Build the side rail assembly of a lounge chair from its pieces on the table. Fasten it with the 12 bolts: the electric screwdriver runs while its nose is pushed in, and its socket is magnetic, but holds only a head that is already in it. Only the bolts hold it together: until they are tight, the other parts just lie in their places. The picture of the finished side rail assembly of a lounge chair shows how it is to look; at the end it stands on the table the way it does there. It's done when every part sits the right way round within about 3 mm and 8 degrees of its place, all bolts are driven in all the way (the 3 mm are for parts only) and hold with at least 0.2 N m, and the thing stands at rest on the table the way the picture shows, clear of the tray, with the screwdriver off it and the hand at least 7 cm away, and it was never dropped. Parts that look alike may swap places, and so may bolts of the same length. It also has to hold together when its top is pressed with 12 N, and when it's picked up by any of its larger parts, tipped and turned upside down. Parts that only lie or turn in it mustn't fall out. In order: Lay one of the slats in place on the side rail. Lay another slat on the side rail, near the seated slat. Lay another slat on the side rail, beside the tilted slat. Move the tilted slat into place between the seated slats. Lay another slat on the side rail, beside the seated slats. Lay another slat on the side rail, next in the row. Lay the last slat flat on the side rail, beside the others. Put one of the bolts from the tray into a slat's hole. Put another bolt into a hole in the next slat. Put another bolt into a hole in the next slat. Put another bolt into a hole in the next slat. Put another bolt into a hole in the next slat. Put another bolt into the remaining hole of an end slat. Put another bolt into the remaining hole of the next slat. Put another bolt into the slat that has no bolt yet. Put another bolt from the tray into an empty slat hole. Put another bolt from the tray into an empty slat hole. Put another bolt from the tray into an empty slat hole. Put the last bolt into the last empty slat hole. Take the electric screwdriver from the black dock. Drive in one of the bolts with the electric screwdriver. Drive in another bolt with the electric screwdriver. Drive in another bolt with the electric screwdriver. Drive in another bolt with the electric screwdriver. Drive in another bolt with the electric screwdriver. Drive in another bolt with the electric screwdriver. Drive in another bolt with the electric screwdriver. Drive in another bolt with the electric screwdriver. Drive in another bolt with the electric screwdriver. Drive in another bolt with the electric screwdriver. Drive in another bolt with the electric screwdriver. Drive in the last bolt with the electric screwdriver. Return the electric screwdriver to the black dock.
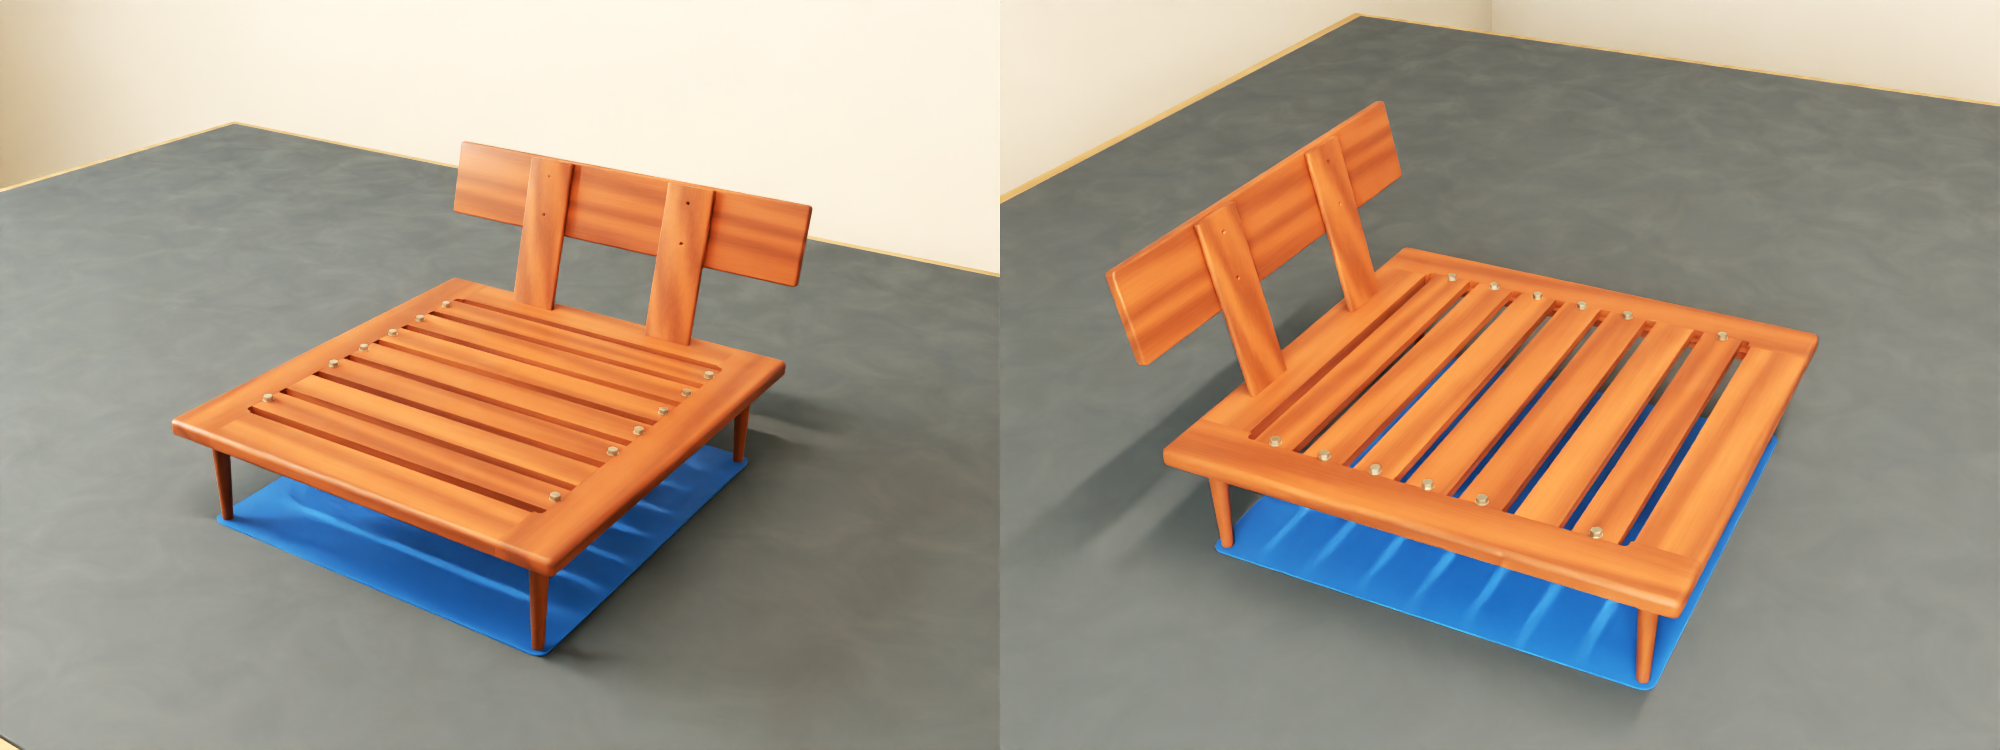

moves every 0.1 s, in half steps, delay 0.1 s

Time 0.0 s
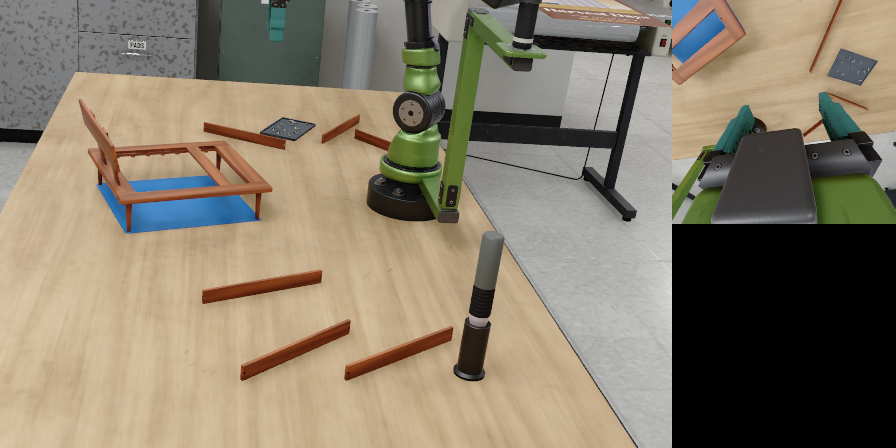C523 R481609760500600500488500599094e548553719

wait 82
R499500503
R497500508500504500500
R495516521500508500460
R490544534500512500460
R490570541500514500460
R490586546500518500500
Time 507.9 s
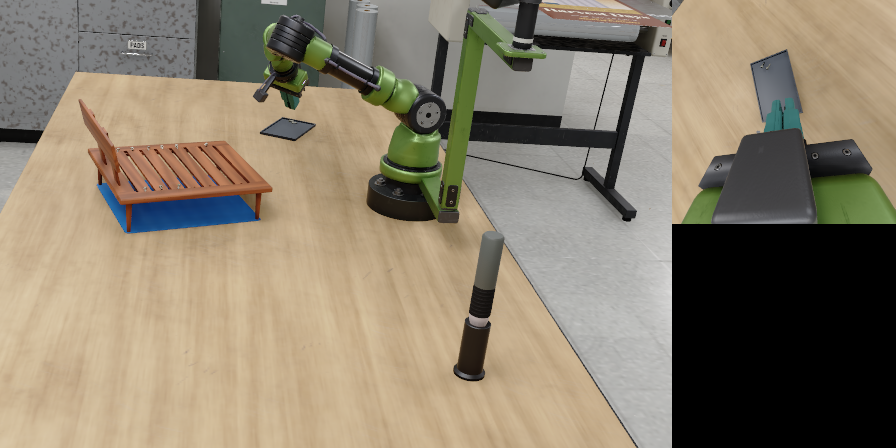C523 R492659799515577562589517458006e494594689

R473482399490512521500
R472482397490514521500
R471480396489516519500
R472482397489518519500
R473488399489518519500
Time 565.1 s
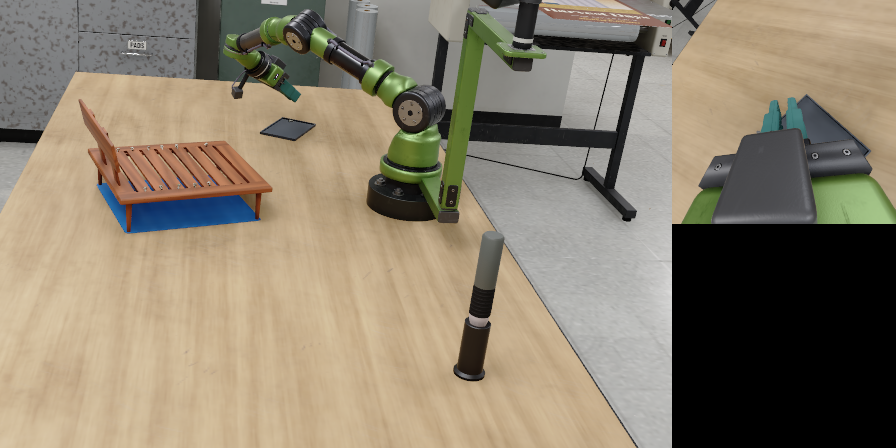C523 R494665839564561546558500418012e498604752

hold
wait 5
R500502500
R497512499
R497526499500502500500
R498542501
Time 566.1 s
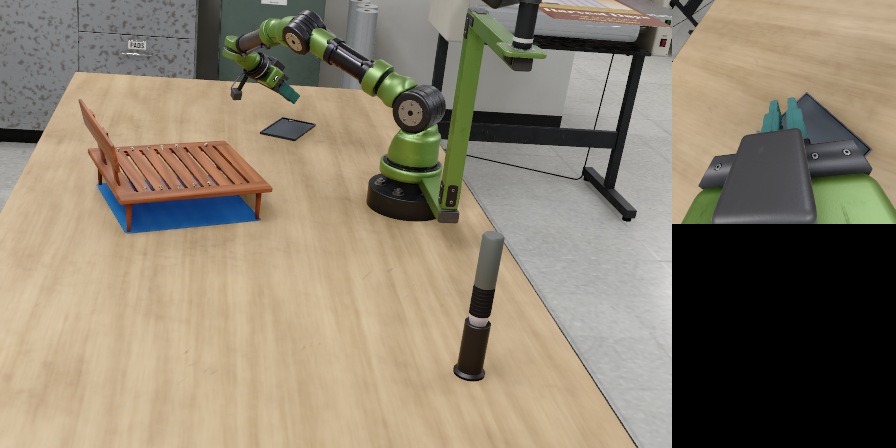C523 R493668838564561546557500418012e497605752

R500550500500502500500
R500544500500502500500
R501534502
R501526502
R500518500
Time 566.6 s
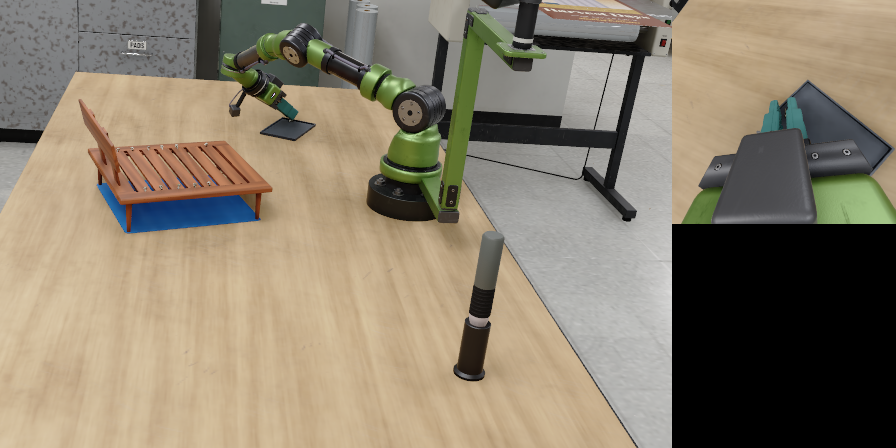C523 R493679839565561545556500417012e496613754

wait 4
R500500500
hold
hold
R500500500500500500488
hold
hold
hold
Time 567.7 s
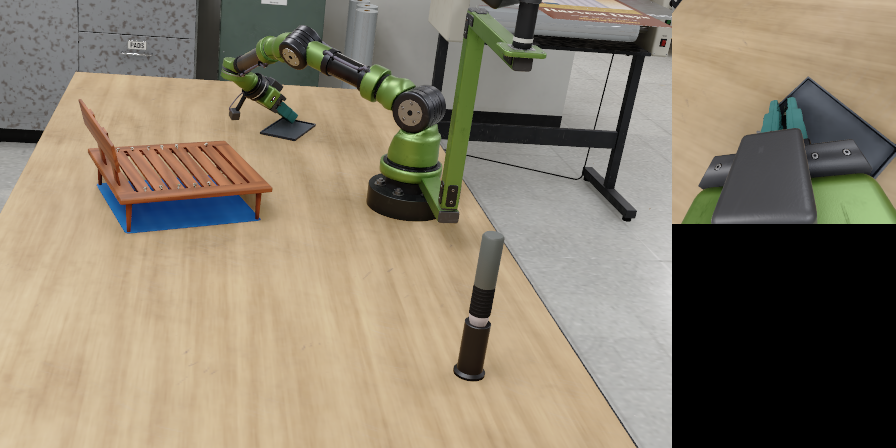C523 R493680838565561545556500417007e496613754

hold
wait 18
R498494501
R497478499500498500500
R496460488497494504500
R494446467493486508500
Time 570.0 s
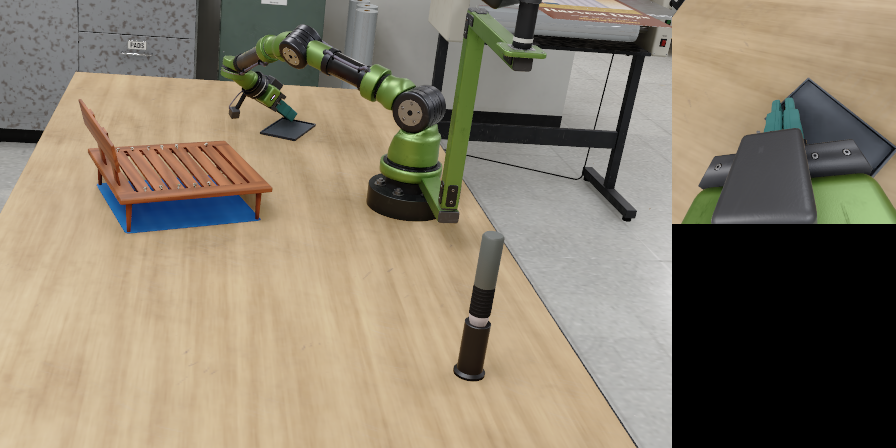C523 R493676838564562545558500418006e496608752

R492442444490480512500e520384447
R487450421488476513500
R483458410487474514500
R484466403485472514500
R485472400484472513500
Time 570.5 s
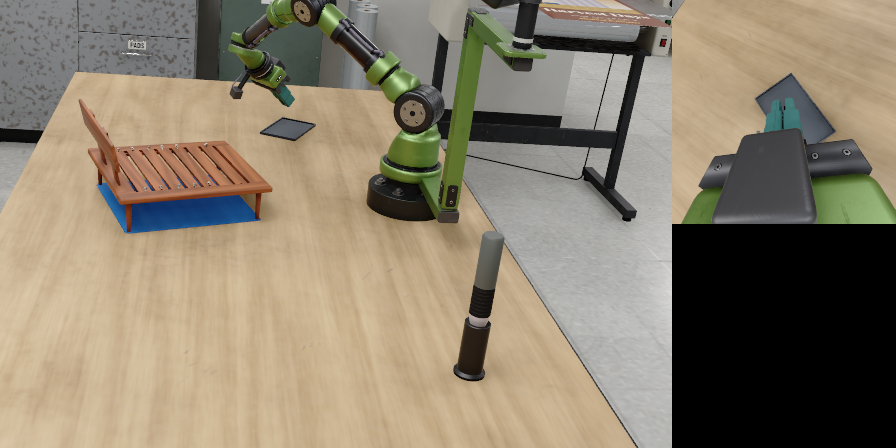C523 R489663819545573551574501433006e505579735

R482474399483472511500
R481476397480472510500
R482478395480470510500
R482480395480470510500
R483482396479470508500
